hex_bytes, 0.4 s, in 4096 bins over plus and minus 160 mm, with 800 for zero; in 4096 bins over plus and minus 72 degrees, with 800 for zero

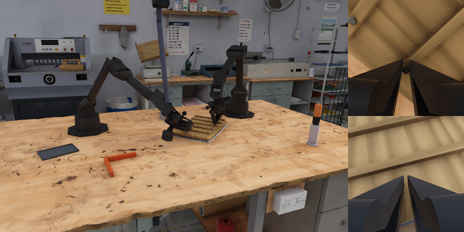R 70 434 1181, 48 67 56, 76 0 -65, 4. L 225 425 1278, 0 100 0, -24 0 97, 6. Camera 1230, 0 29 96, 100 -1 0

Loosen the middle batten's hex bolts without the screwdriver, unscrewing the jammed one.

800800800800800800F228008008007FE80057292F
